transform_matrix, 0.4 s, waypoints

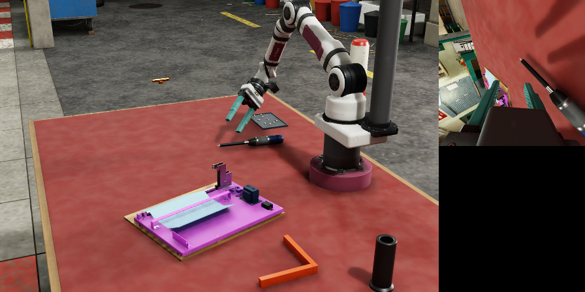R 191 -327 842, 69 50 -53, -62 2 -79, 45. Camera 795 1218 1456, -31 -87 -38, -94 34 -2
matrix: 0.378 -0.617 0.690 0.191 -0.868 0.022 0.495 -0.327 -0.320 -0.787 -0.527 0.842; gripper: 0.045

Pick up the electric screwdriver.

matrix: 0.007 -0.574 0.819 0.168 -0.797 0.492 0.351 -0.322 -0.604 -0.655 -0.454 0.844
